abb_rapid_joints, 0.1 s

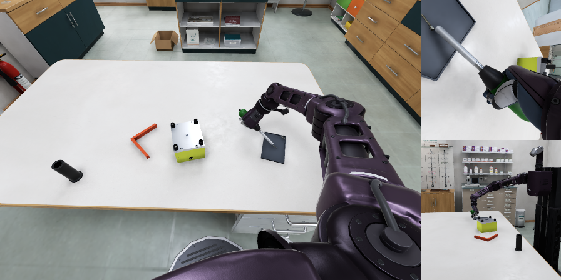R joints 68 48 -94 48 124 -60 -149, 558 -345 809, 54 -5 -84, -48 80 -35, 0, tips 11 38 99, 17 35 102, 5 27 99, -10 38 102, -24 41 91. Torso joints 684. Base. Head -18 54. Camera 122 -26 1396, 56 -18 -81, -31 -95 0
MoveAbsJ [68.2,48.2,-94.5,47.7,124.1,-60.1,-148.8], vmax, fine, tool0;
g_MoveTo 0.0;
Set_thumb [11.5,37.9,99.3];
Set_index [17.1,34.8,102.0];
Set_middle [4.8,27.3,99.0];
Set_ring [-10.1,38.2,102.2];
Set_little [-24.4,40.9,90.6];
Set_torso [684.0];
Set_base [0.0,0.0,0.0];
Set_head [-18.1,53.9];

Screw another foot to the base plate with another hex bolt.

MoveAbsJ [67.8,49.3,-93.4,48.1,125.0,-59.1,-148.8], vmax, fine, tool0;
Set_thumb [19.4,61.4,86.5];
Set_index [14.5,9.1,81.9];
Set_middle [5.4,25.8,97.5];
Set_ring [-10.1,38.8,102.2];
Set_little [-25.4,37.7,89.7];
Set_base [-0.3,-0.1,0.0];
